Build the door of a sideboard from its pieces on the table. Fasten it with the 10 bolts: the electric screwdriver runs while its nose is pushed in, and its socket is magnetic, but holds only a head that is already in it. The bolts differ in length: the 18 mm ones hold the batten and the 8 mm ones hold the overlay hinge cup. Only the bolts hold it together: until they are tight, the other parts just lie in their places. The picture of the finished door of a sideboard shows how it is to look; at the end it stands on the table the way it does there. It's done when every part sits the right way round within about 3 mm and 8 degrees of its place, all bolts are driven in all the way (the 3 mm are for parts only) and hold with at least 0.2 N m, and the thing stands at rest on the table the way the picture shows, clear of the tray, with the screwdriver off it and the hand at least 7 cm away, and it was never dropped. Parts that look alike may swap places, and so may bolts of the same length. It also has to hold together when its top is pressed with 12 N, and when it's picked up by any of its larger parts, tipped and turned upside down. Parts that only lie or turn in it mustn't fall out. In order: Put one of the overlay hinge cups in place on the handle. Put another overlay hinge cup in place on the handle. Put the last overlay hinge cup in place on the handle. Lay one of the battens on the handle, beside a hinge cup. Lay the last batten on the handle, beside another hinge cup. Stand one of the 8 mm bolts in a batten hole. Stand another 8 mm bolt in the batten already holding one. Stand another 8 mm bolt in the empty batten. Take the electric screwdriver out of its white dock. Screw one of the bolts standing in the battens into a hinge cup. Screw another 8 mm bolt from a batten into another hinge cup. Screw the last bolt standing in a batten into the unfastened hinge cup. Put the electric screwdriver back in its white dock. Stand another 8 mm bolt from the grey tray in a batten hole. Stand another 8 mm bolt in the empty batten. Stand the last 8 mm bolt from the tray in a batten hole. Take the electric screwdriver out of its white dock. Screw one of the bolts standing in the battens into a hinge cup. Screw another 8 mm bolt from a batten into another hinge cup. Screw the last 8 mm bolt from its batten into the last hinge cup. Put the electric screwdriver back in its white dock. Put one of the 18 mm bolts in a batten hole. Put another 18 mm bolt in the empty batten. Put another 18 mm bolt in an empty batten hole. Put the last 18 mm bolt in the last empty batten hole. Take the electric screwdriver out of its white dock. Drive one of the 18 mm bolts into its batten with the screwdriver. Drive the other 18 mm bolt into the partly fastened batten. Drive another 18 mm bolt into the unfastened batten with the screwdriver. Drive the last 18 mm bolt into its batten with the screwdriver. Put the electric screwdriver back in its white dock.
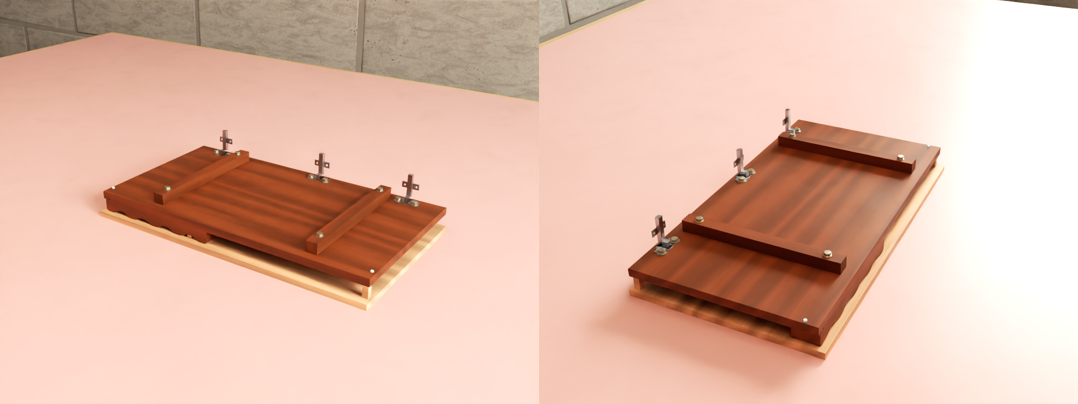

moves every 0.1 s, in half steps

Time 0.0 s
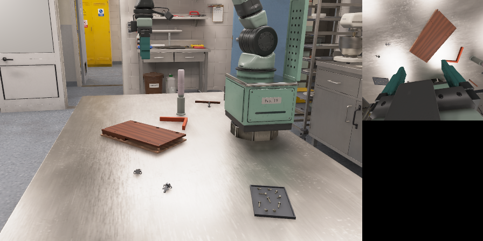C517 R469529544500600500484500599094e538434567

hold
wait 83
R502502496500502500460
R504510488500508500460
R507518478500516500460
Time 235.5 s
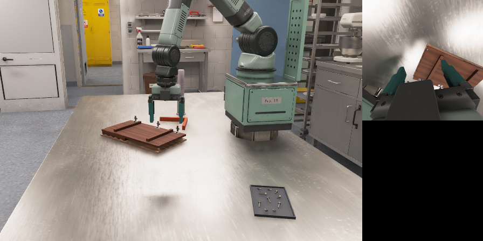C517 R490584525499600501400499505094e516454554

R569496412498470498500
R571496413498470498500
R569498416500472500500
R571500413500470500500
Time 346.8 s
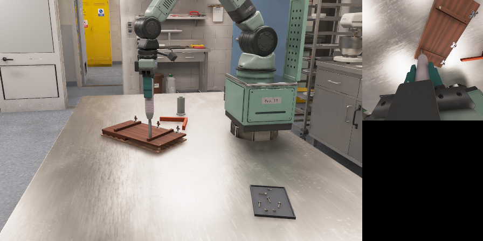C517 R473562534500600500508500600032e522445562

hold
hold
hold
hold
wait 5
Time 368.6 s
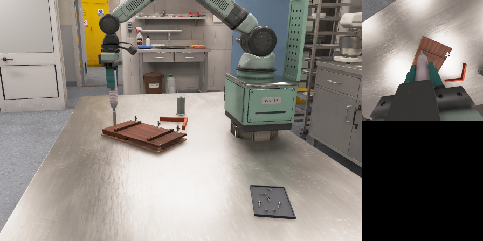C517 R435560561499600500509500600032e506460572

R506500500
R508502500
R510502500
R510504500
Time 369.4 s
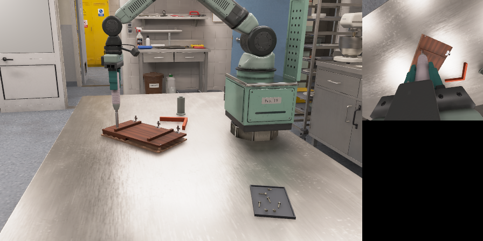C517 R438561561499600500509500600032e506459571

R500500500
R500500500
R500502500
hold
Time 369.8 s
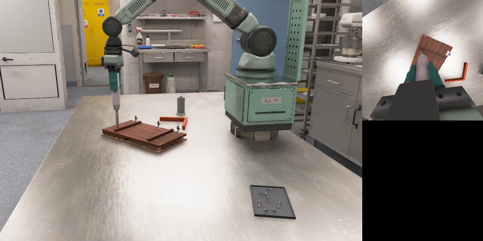C517 R438562561499600500509500600032e506459571

R500500500
R500498500
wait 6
R500500500
R500504500
R500506500
R500508500
R500508500
hold
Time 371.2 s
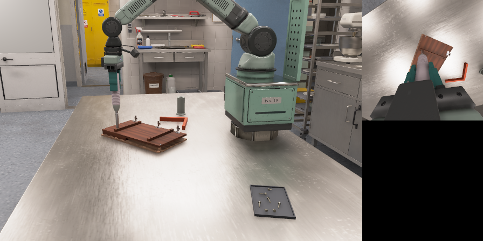C517 R438562561499600500509500600032e506459571

hold
hold
R500504500
R500502500
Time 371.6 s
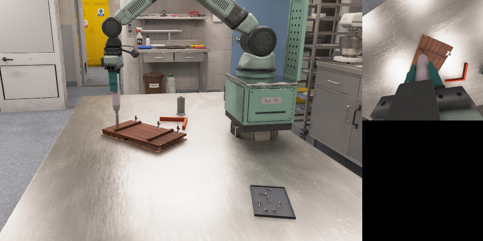C517 R438563561500600500508500600032e506460571

hold
R500500500
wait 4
R500498500
R500490500
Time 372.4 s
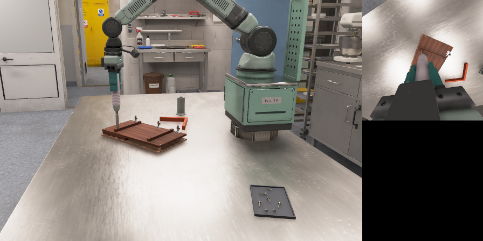C517 R438562561499600500509500600032e506459571

R500480500
R498474500
R498474500
R500474500
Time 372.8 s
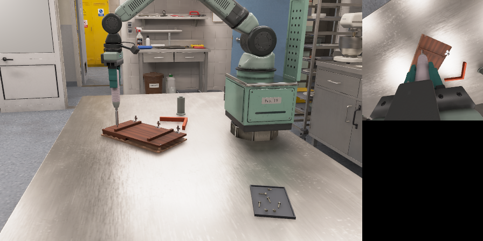C517 R438558561499600500508500600032e507458572

R502476504
R507480522
R516486547
R525490571
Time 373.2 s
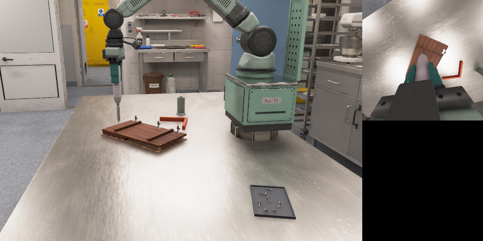C517 R439555565499600500508500600032e510455574

R531494587
R535498595
R533502591
R529508581
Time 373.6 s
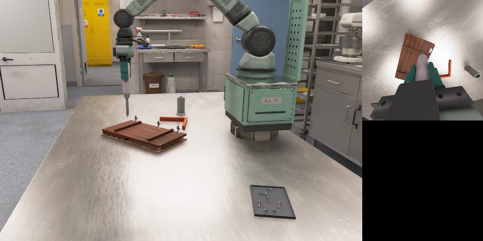C517 R446555583499600500508500600032e514450583

R524514567
R513520536
R504522512
R500520498500498500500
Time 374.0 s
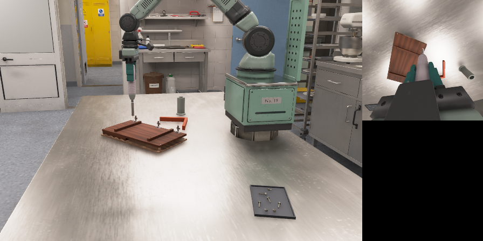C517 R449559592499600500509500600032e514450587

R500514500
hold
R500502500
hold
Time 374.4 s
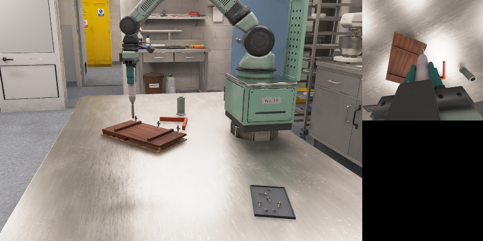C517 R449561592499600500508500600032e513451587

hold
hold
hold
hold
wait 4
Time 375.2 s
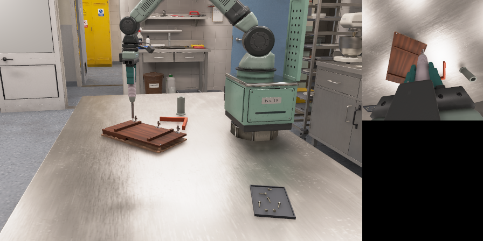C517 R449561592499600500508500600032e513451587

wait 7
R502502502
R502506502
R502508502
R500506502
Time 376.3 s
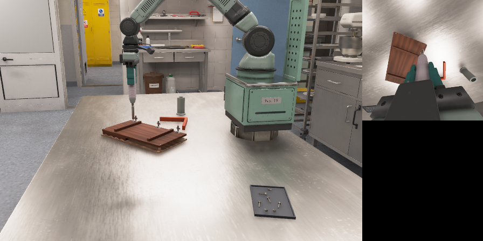C517 R449562592499600500508500600032e512451588

R500506502
R500504502
R502504500
hold
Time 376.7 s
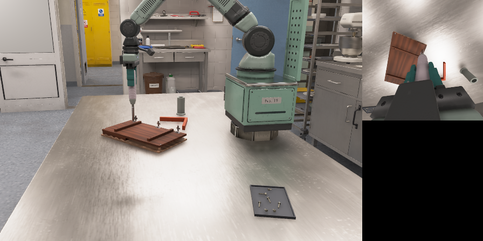C517 R449564593499600500508500600032e512452588

R500502500
hold
R500502500
R500502500
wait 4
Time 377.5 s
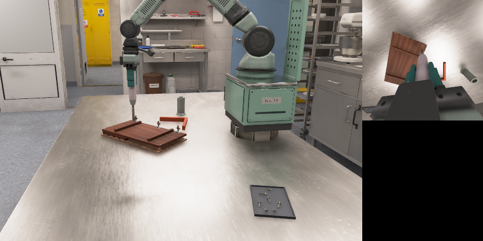C517 R449564593499600500508500600032e512452588

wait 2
R500504500
R500506500
R500508500
R500508500
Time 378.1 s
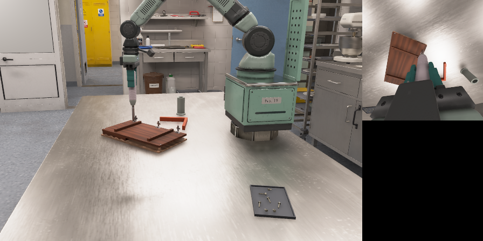C517 R449565593499600500508500600032e511453588

R500508500
R502508502
hold
R500506500
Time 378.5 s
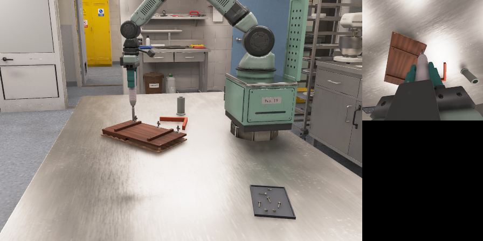C517 R449565593499600500508500600032e511453588

hold
R498506500
hold
R500504498
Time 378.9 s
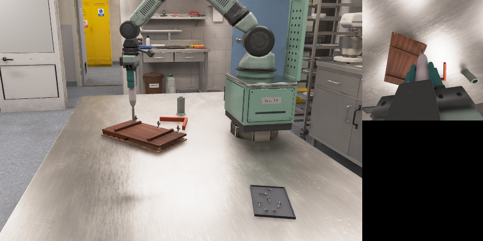C517 R449565593500600500508500600032e511453588

hold
hold
R502506500
R502506502
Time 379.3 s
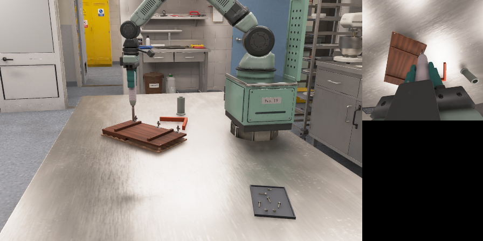C517 R449565593499600500508500600032e511453588

hold
R500506500
hold
hold
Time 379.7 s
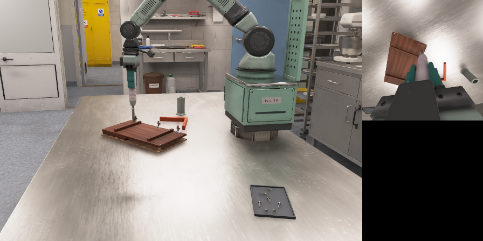C517 R449565593499600500508500600032e511453588

R500504500
hold
hold
R500502500
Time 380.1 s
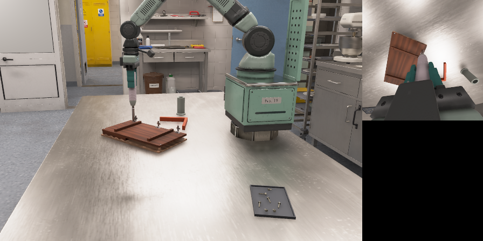C517 R449565593499600500508500600032e511453588

hold
hold
hold
hold
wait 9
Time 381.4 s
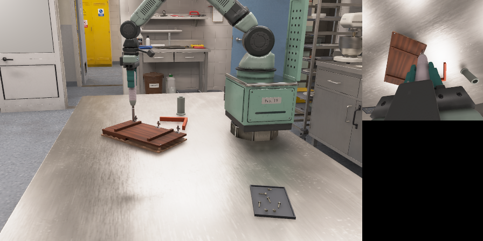C517 R449565593499600500508500600032e511453588

hold
hold
hold
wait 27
R500506500
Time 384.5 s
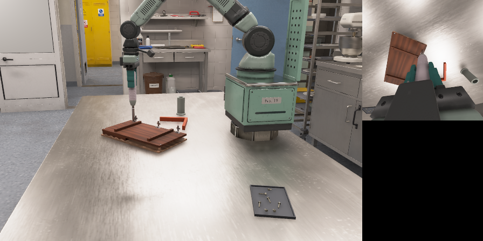C517 R449565593499600500508500600032e511453588

hold
hold
hold
R500506500
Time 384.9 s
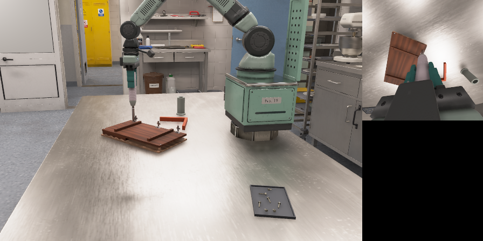C517 R449565593499600500508500600032e511453588

hold
hold
hold
hold
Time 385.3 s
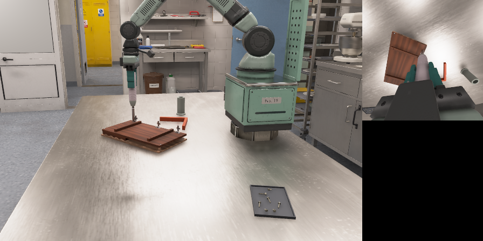C517 R449565593499600500508500600032e511453588

R500506500
hold
hold
hold
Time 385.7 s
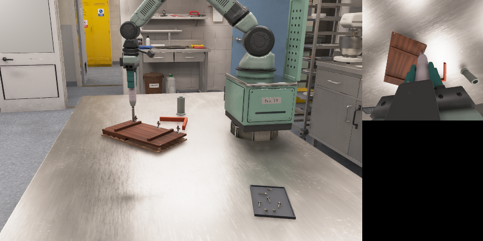C517 R449566593499600500507500600032e511453588

R502506500
hold
hold
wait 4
Re496502490
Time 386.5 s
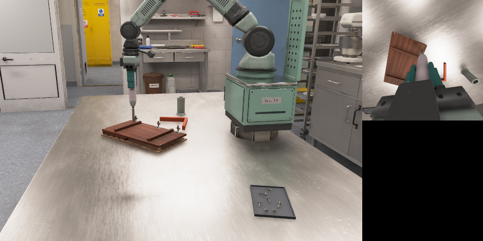C517 R449566593499600500508500600032e511453588

hold
hold
hold
hold
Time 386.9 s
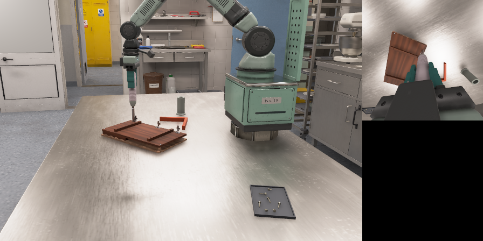C517 R449566593499600500508500600032e511453587

hold
hold
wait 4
R500502500
R500500498502502500500
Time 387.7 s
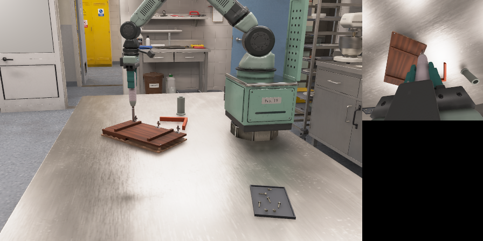C517 R449565593499600500508500600032e511453587

R496500494506502498500
R490502488510500494500
R483502479516500489500
R479504473521500487500
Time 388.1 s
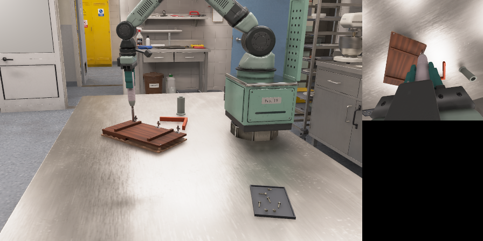C517 R447565590504600507508493599032e509455581

R477506469523500485500
R477508469523500485500
R477508469521500485500
R477510471519500487500
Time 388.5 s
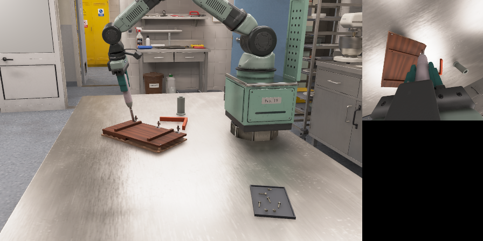C517 R443566584516596523506476597032e502465570

R479510475516500489500
R483508479514500491500
R488504488
R494498494502498500500
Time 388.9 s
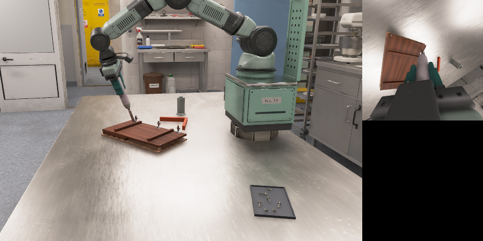C517 R440568580524591533504465594032e497475564

R498494498500500502500
hold
R500496500
R500496500
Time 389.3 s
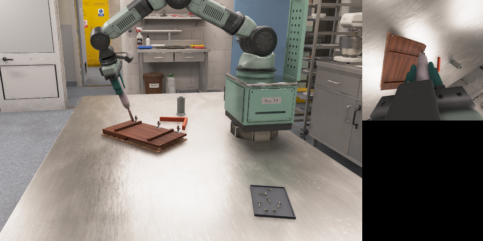C517 R439567580523592533504466594032e498474564

hold
hold
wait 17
R500494502
R502488504498500502500
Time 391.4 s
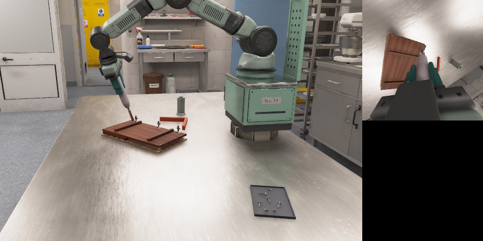C517 R440567580523592533504466594032e498474564

R508478510492500506500
R513472519486500509500
R503460526488500510500
R485452531492502506500
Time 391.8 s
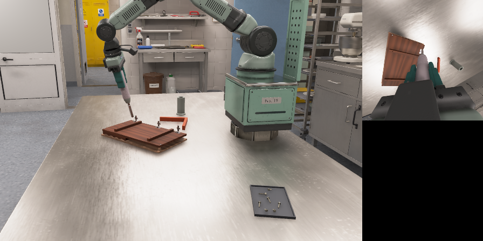C517 R441561584517595525506474596032e502466569

R462450545496506504500
R449454568496508504500
R447462582496510504500
R453470590496510504500
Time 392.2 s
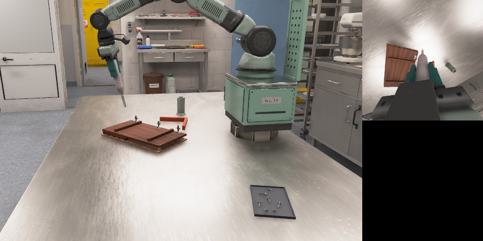C517 R431552598516597521513477597032e499468578

R464474597496510506500
R476478605496512506500
R492480602494512506500
R506482606494512506500
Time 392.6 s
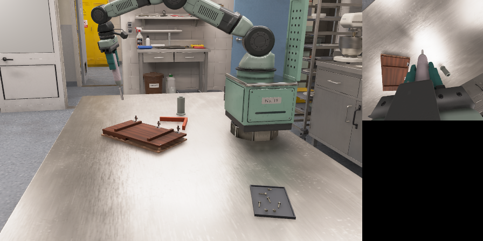C517 R427548619514598515521482596032e497474590

R522484601494512508500
R537484595496512508500
R553484588496512506500
R565488578496512506500
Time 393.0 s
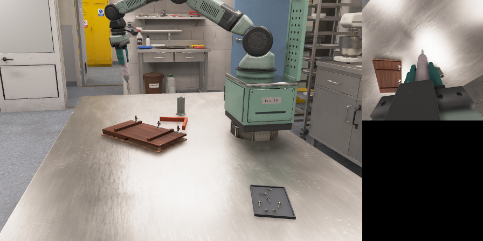C517 R436545638510599510530487594032e502468601

R578490569496510506500
R588492561496510506500
R594492550496510504500
R599494538496510504500
